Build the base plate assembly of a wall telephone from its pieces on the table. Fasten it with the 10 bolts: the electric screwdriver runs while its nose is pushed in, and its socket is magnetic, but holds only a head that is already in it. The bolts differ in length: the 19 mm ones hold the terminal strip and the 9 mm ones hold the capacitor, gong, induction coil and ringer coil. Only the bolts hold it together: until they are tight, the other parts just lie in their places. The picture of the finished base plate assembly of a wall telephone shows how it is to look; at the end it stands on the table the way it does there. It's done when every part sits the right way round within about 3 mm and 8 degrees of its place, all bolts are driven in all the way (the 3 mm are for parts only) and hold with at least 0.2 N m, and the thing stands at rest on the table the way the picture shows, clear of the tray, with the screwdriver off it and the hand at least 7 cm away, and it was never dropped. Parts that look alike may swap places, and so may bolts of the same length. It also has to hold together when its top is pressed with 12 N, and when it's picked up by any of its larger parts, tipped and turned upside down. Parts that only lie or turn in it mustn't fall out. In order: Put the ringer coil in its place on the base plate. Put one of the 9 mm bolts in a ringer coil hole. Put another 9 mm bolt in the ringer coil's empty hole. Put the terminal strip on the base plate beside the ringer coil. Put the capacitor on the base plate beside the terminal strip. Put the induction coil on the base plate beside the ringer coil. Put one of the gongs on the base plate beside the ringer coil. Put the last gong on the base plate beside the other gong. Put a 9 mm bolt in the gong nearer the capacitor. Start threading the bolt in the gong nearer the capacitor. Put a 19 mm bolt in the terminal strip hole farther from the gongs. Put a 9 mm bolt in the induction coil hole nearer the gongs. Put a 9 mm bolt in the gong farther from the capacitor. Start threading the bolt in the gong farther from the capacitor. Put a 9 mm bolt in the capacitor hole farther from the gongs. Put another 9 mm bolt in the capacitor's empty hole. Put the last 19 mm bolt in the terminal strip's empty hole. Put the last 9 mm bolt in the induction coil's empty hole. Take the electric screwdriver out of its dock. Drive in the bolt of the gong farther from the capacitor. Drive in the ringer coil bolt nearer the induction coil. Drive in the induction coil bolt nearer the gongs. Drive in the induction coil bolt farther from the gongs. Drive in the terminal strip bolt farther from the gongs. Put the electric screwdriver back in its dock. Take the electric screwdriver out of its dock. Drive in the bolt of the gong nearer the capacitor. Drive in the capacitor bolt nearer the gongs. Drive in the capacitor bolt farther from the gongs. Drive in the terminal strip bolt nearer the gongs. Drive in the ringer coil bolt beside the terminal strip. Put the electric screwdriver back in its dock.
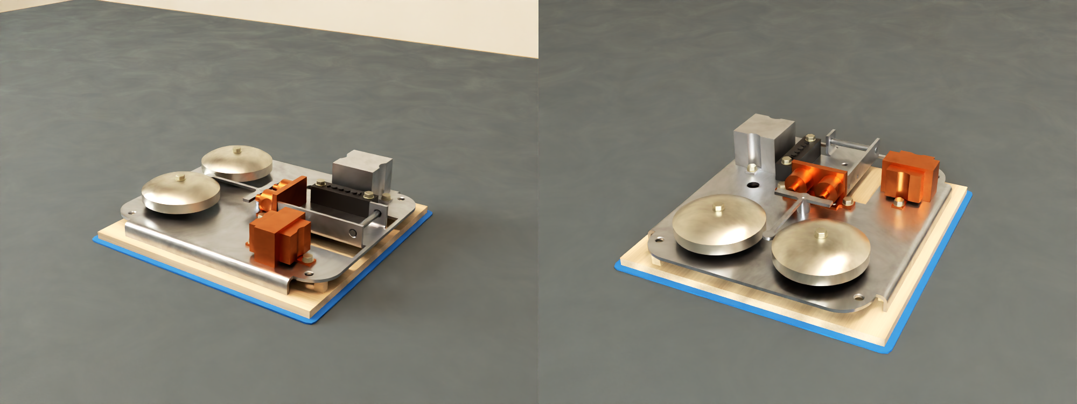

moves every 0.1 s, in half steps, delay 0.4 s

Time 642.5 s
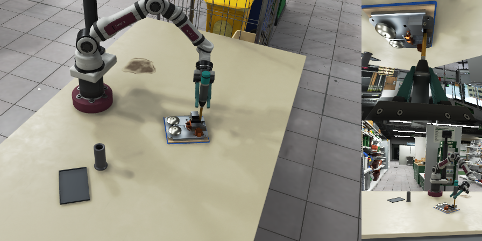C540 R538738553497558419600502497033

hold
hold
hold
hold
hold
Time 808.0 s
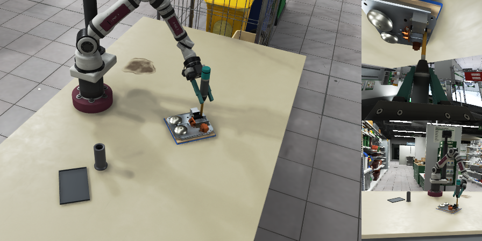C540 R543736560536558427590500543033

hold
hold
hold
hold
hold
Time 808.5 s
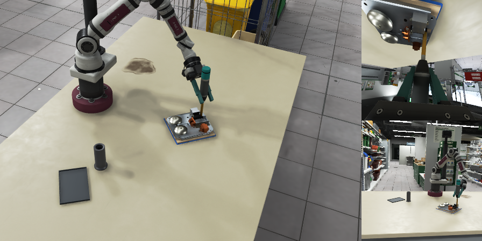C540 R543736560536558427590500544033

hold
hold
hold
hold
hold
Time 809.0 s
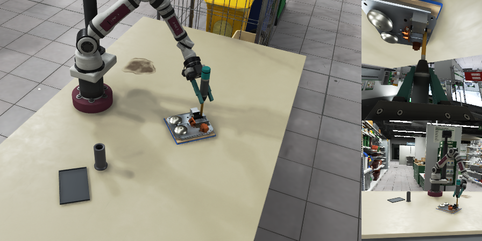C540 R543736560536558427590500543033

hold
hold
hold
hold
hold
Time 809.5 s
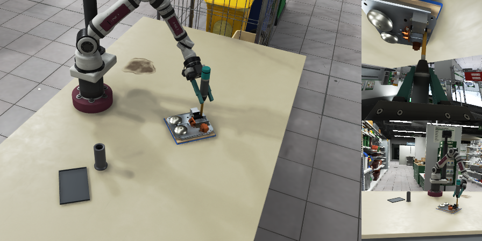C540 R543736560536558427590500544033

hold
hold
hold
hold
hold
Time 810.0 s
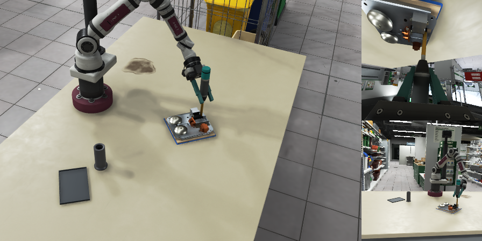C540 R543736560536558427590500544033

hold
hold
hold
hold
hold
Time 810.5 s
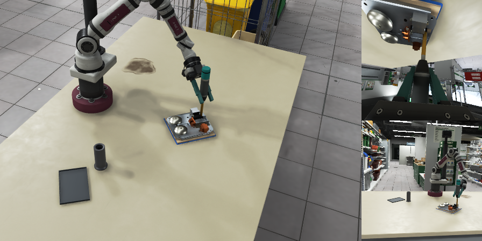C540 R543736560536558427590500544033

hold
hold
hold
hold
hold
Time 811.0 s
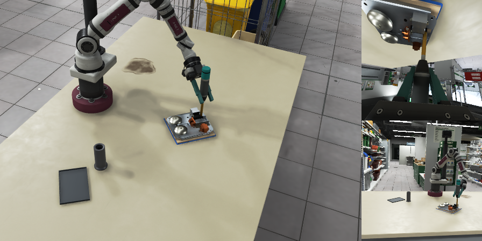C540 R543736560536558427590500544033

hold
hold
hold
hold
hold
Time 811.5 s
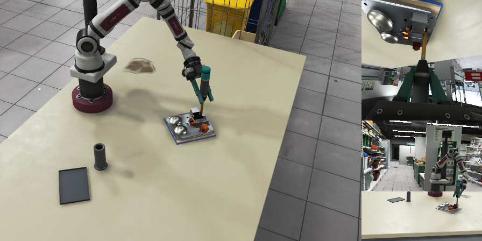C540 R543736560536558427590500543033

hold
hold
hold
hold
hold
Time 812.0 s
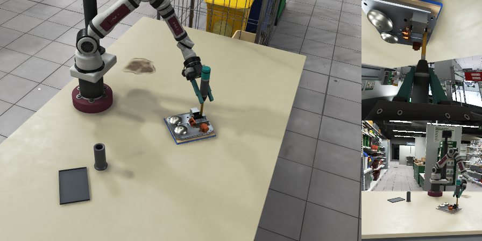C540 R543736560536558427590500543033

hold
hold
hold
hold
hold
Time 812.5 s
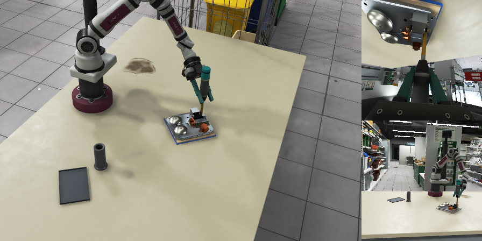C540 R543736560536558427590500543033

hold
hold
R498498501
R498500501
R498502501
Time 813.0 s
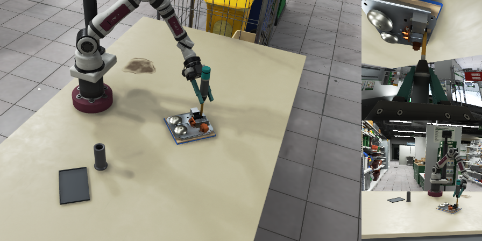C540 R543736560536558427590500543033

hold
R498504501
R498506501
R497506499
R497506499
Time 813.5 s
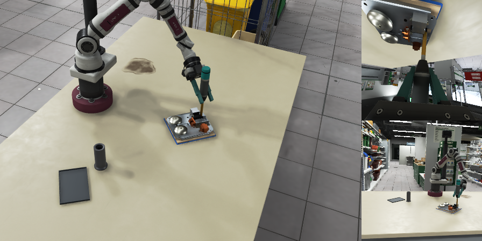C540 R543736560536558427590500543033

hold
hold
hold
hold
hold
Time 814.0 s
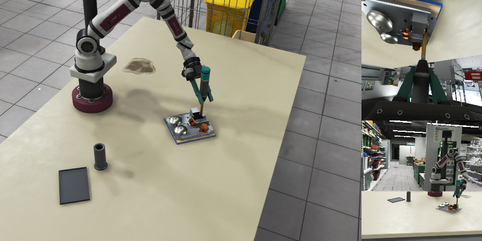C540 R543736560536558427590499544033

hold
hold
hold
hold
hold
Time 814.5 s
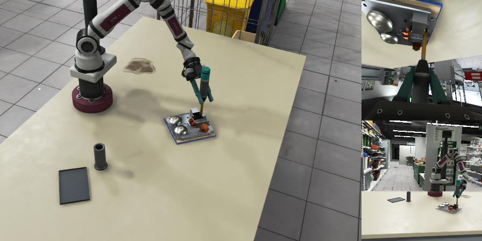C540 R543737560536558427590499544033

hold
hold
hold
hold
hold
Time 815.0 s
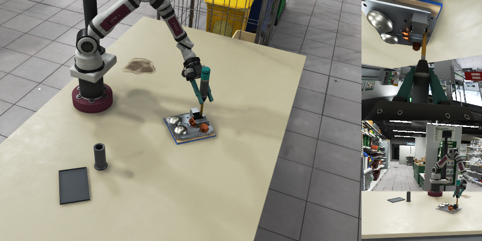C540 R543737560536558427590499543033

hold
hold
hold
hold
hold
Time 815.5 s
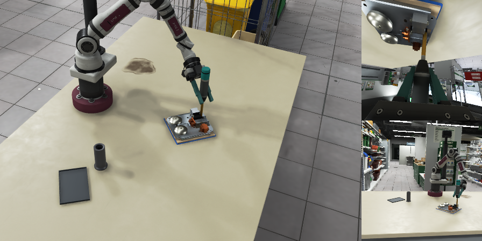C540 R543737560536558427590499544033

hold
hold
hold
hold
hold
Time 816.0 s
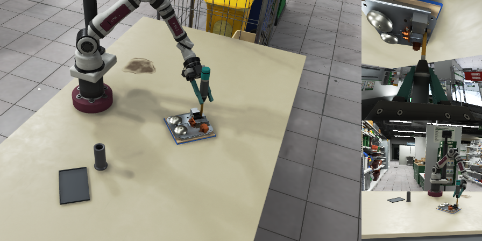C540 R543737560536558427590499543033

hold
hold
hold
hold
hold
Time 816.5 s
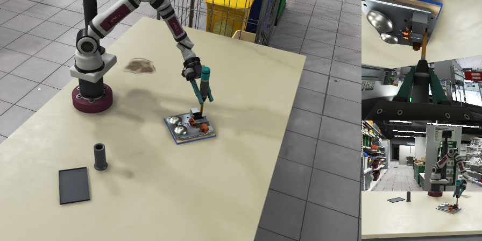C540 R543737560536558427590499543033

hold
hold
hold
hold
hold
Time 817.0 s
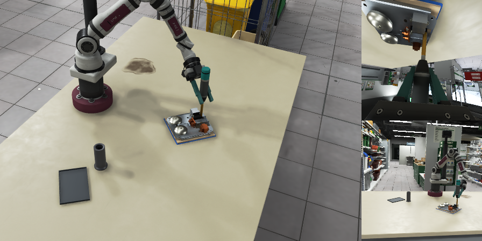C540 R543737560536558427590499544033

hold
hold
hold
hold
hold
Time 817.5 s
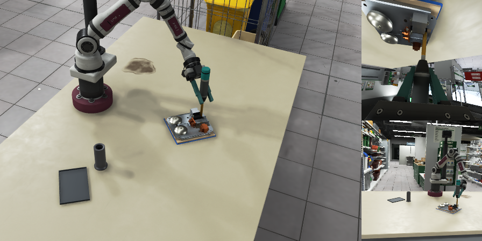C540 R543737560536558427590499543033

hold
hold
hold
hold
hold
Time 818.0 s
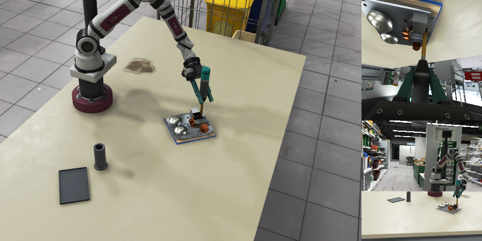C540 R543737560536558427590499544033

hold
hold
hold
hold
hold
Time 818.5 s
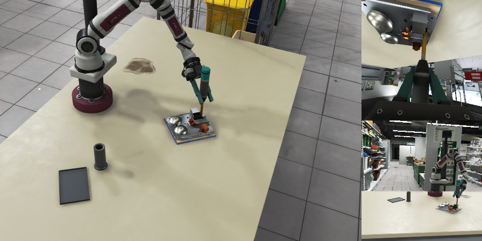C540 R543737560536558427590500544033

hold
hold
hold
hold
hold
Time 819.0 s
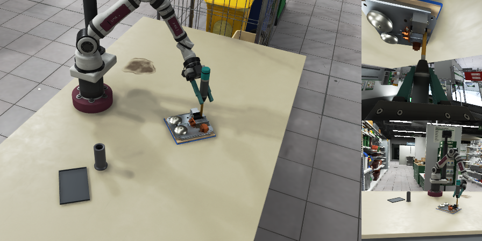C540 R543737560536558427590500544033

hold
hold
hold
hold
hold
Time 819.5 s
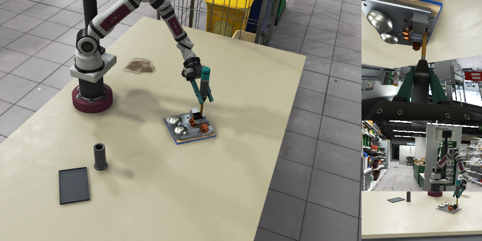C540 R543737560536558427590499544033

hold
hold
hold
hold
hold
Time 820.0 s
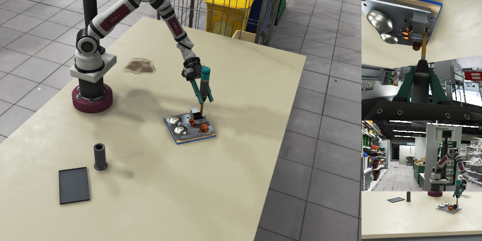C540 R543737560536558427590499544033

hold
hold
hold
hold
hold
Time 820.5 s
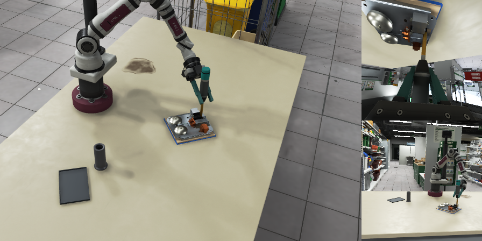C540 R543737560536558427590499544033

hold
hold
hold
hold
hold
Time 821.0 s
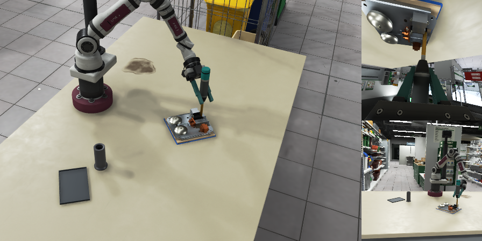C540 R543737560536558427590500543033

hold
hold
hold
hold
hold
